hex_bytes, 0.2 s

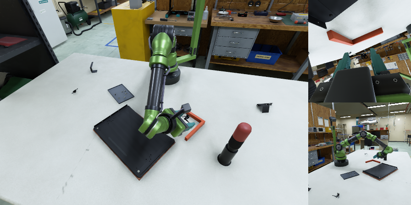R 118 467 388, 63 54 55, -56 -18 81, 53. Camera 542, -2 69 73, 100 2 0

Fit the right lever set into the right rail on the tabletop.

8D99716A98F99C79BF7F2
